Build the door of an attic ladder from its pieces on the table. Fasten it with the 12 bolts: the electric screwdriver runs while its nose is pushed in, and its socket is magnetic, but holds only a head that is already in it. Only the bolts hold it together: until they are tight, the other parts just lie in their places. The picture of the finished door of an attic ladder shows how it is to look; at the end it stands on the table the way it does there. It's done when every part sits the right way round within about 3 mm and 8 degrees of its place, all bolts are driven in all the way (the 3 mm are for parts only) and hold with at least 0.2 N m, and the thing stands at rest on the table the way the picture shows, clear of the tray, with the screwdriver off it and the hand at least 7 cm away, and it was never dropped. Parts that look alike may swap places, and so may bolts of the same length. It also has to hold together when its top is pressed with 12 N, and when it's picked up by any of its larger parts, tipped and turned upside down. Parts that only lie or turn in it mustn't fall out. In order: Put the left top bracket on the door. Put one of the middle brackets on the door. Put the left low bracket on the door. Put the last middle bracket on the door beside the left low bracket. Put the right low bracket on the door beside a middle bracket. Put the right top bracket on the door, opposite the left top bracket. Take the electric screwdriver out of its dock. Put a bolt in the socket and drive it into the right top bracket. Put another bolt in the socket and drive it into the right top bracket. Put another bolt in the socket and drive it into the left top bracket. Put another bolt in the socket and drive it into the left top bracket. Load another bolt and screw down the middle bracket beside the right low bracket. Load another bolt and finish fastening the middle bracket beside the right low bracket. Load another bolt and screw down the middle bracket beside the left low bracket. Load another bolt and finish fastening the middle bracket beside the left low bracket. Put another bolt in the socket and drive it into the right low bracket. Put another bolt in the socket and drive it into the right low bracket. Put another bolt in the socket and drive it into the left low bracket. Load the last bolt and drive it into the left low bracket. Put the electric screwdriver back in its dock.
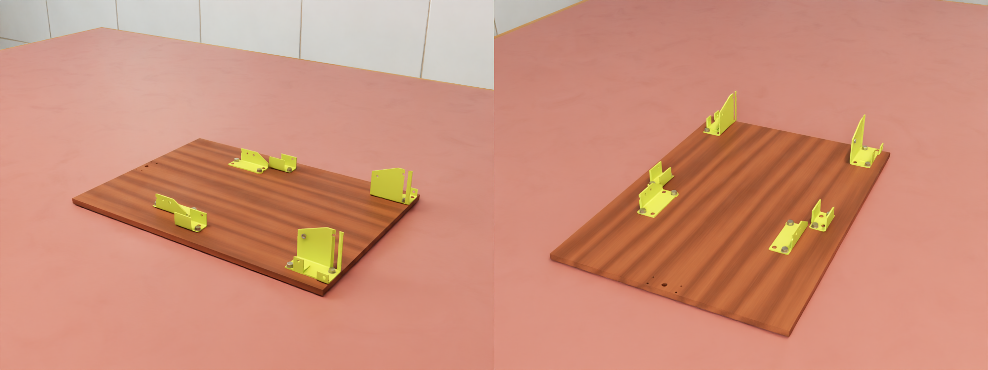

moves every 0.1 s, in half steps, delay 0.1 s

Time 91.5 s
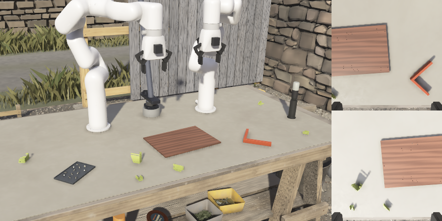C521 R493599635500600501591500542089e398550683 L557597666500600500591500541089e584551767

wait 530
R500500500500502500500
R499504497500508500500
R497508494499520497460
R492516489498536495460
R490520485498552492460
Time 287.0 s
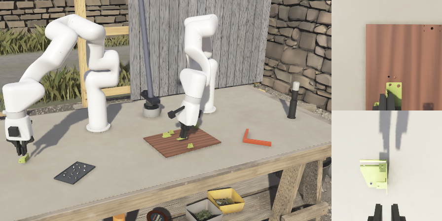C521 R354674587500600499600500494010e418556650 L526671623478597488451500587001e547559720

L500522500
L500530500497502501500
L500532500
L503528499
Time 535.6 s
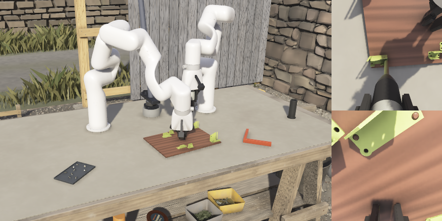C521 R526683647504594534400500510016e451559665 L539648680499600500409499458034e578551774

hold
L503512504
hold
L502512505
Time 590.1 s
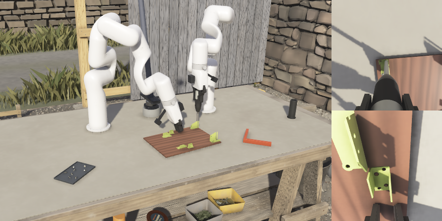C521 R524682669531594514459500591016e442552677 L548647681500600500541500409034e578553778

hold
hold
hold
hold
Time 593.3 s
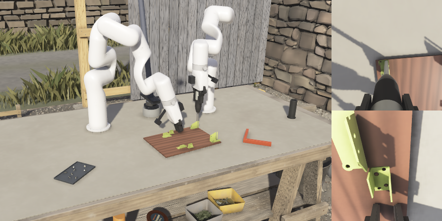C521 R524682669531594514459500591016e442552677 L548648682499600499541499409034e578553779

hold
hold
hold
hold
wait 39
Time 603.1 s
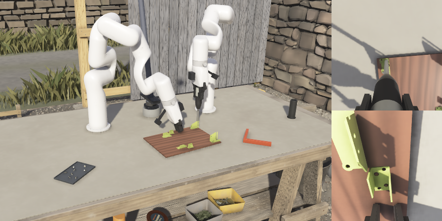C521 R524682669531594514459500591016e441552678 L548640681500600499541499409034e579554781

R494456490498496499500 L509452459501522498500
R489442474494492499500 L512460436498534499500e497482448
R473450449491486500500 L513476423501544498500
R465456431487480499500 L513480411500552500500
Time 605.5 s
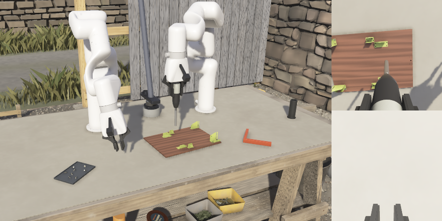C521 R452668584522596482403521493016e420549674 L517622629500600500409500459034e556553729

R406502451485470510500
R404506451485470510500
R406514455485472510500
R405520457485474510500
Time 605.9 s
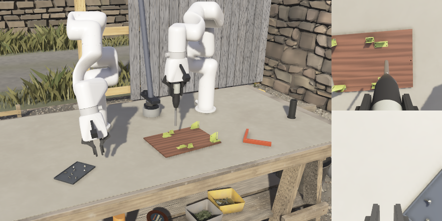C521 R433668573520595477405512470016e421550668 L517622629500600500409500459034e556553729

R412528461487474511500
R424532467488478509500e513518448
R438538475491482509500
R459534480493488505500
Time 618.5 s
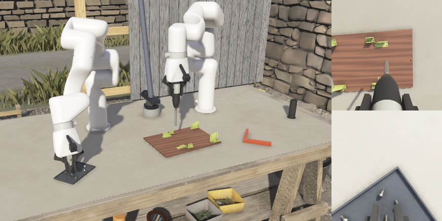C521 R411680563517594470413500450016e424556652 L517622629500600500409500459034e555553729

R502512501
R502514501500502500500
R499510497
R499508497
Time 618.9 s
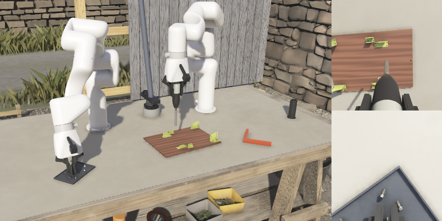C521 R411683564517594470413500451008e424557650 L517622629500600500409500459034e556553729

R502506496
hold
R501504498
hold
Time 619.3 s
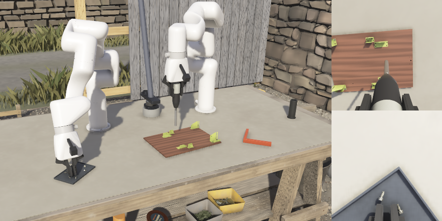C521 R412684563517594470413500451008e424557650 L517622629500600500409500459034e556553729

R500504500
hold
hold
R502504501500500500495
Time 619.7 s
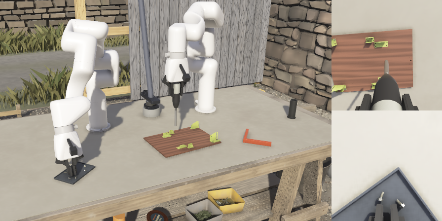C521 R412684563517594470413500452008e424557650 L517622629500600500409500459034e555553729

hold
hold
R502504501500500500494
R501498503
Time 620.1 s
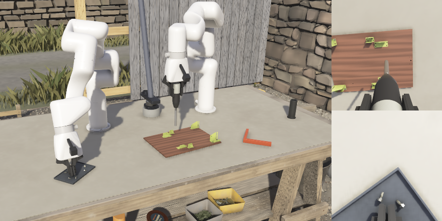C521 R411684563517594470412500452002e424557649 L517622629500600500409500459034e555553729

hold
R500498500
R499504497
hold
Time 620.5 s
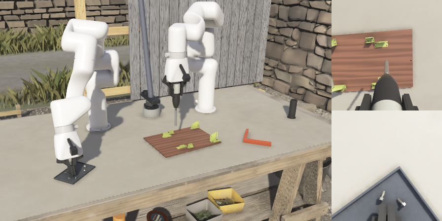C521 R412684563517594470412500452001e424557650 L517622629500600500409500459034e555553729

hold
hold
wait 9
R500502500
R502500501
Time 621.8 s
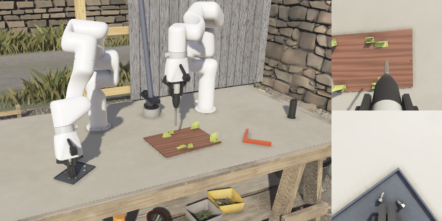C521 R412684563517594470412500452001e424557649 L517622629500600500409500459034e555553729

R502498501
R502494501
R500488500
R501480498500502500500
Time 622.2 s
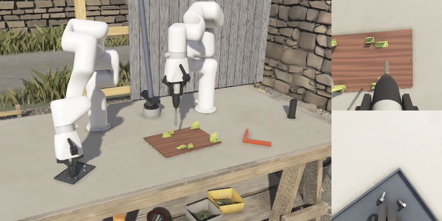C521 R412683563517594470412500452001e424557650 L517622629500600500409500459034e555553729

R508468502504504497500
R523456504507508492500
R542450507509514487500
R561454513515520481500
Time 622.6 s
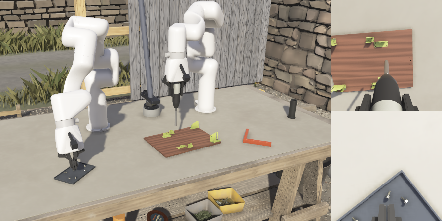C521 R416675564520594472410506457001e423553657 L517622629500600500409500459034e555553729

R578460516521528478500
R588470519525532475500
R599482520529534473500
R598492525531536473500
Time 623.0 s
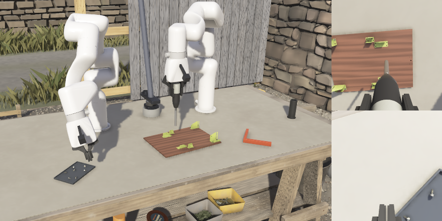C521 R434668568531593482406528481001e424551662 L517622629500600500409500459034e555553729

R596498528532536474500
R599500532534536475500
R591500534536536476500
R592500537537534479500
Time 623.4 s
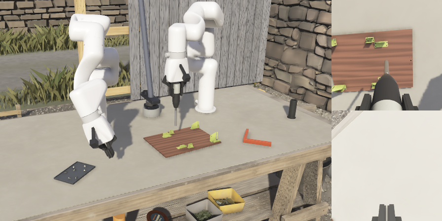C521 R454668574544590495411544514001e426552662 L517622629500600500409500459034e555553729

R591498541538534480500
R593496547540532481500
R585494549541532484500
R584492551543532485500
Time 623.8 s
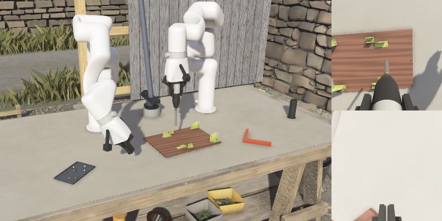C521 R473667583556583508425546547001e429552661 L517622629500600500409500459034e556553729

R583488557544530486500
R581484561545530488500
R579482564547526489500
R574488564546524491500
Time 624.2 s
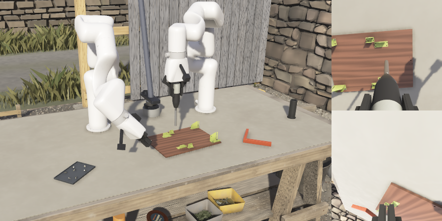C521 R490664596565573520441532575001e430552662 L517622629500600500409500459034e555553729

R572500565545524493500
R569512565542520494500
R565520561539518496500
R555520553530514496500
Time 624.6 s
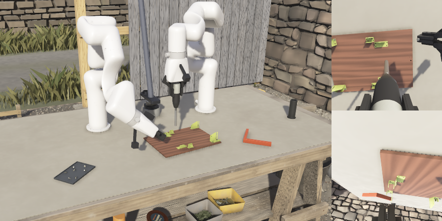C521 R505666609572562531455508589001e434554661 L517622629500600500409500459034e555553729

R548512545517508498500
R538506535510506499500
R527498522
R516498513
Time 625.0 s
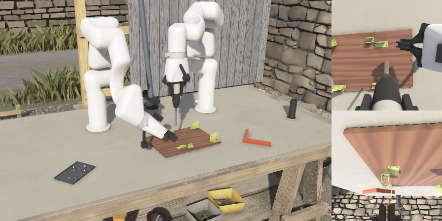C521 R513667616574558533459500591001e437554661 L517622629500600500409500459034e555553729

R505498503500500500500
hold
R500500500
hold
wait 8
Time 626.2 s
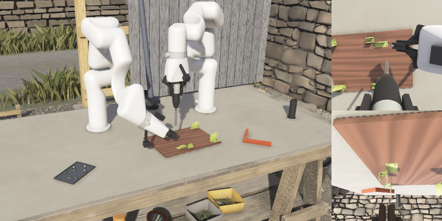C521 R514667617574558534459500591001e437554661 L517622629500600500409500459034e555553729

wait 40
R501498503 L500498500500504500500
R500498512 L500498500500512500500
R501496523 L500498500500522500500
R499496538 L502498501500534500500
R498494540 L502498501500536500500
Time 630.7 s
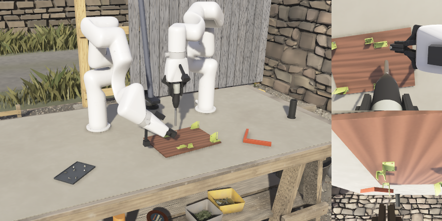C521 R514667620574558533459500591002e435553664 L517622629500600500405500469034e556553729

R499492538 L502498501500532500500
R498494524 L500498500500520500500
R498496515
R500498509
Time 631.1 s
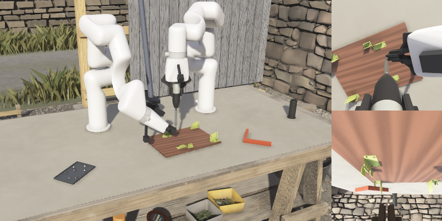C521 R513665627574558533459500591002e433551667 L517622630500600500401500488034e556553729

R500496504
hold
hold
hold
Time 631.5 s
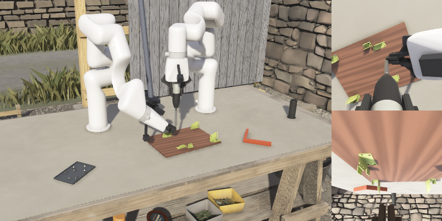C521 R513665628574558534459500591002e432551668 L517622629500600500401500488034e556553729

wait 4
R501498498
R503496499
R502496501
R502496501
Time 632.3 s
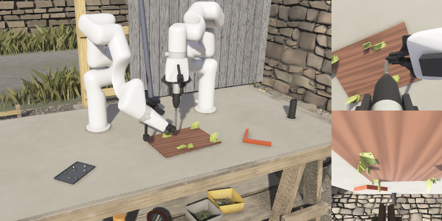C521 R514664627574558533459500591002e432551668 L517622629500600500401500488034e556553729

R500494500
hold
R500496500
hold
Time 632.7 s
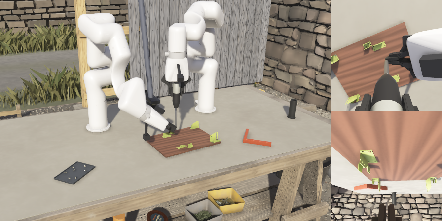C521 R514664628574558533459500591002e432551669 L517622629500600500401500488034e556553729

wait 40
R500500500500500500514
R500500500500500500510
hold
hold
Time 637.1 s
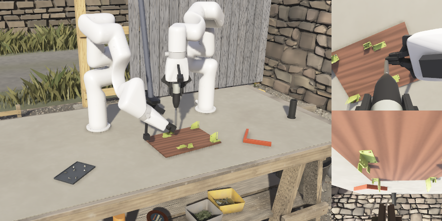C521 R514664628574559533459500591013e432551669 L517622630500600500401500488034e556553729

hold
hold
R498500499
R495500497
R489498494
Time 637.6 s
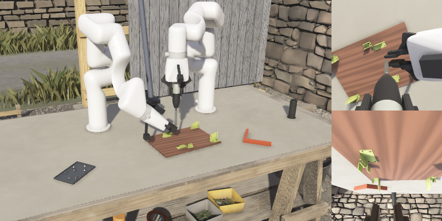C521 R514664627574559534459500591016e432551669 L517622629500600500401500488034e556553729

R485496494
R485496494
R488498493 L504500500
R493500496 L513506498500496500500
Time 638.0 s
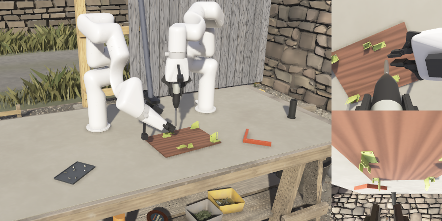C521 R511663626574558533459500591016e430551669 L517622629500600500401500488034e556553729

R497500501499502502500 L528514495500488500500
R501502507501504507500 L543522492499480502500
R504508518499510518500 L559528489499476502500
R503512527496518528500 L567534487500472500500
